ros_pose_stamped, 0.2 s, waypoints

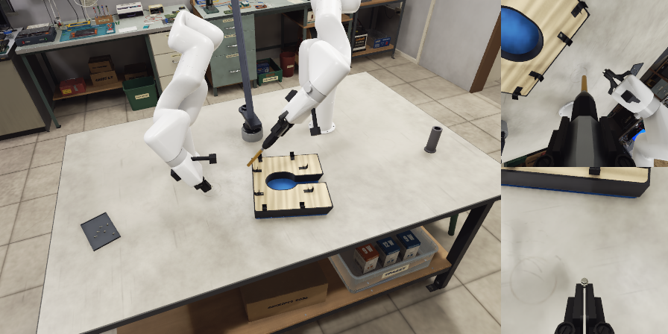R 365 -300 104, 8 44 -89, 98 -18 0, 2. L 402 -22 296, -16 -62 -77, 47 -73 50, 29. Camera 1276 -384 923, -74 21 -64, 32 95 -6
right_pose: {position: {x: 0.3646, y: -0.3002, z: 0.1042}, orientation: {x: -0.749, y: -0.621, z: -0.178, w: 0.149}}
right_gripper: {position: 0.0019}
left_pose: {position: {x: 0.4023, y: -0.0221, z: 0.2957}, orientation: {x: 0.917, y: 0.203, z: -0.154, w: 0.306}}
left_gripper: {position: 0.0287}

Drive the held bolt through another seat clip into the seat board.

right_pose: {position: {x: 0.3645, y: -0.3003, z: 0.1041}, orientation: {x: -0.749, y: -0.621, z: -0.178, w: 0.149}}
right_gripper: {position: 0.0000}
left_pose: {position: {x: 0.4056, y: -0.0739, z: 0.2802}, orientation: {x: 0.901, y: 0.224, z: -0.157, w: 0.336}}
left_gripper: {position: 0.0009}
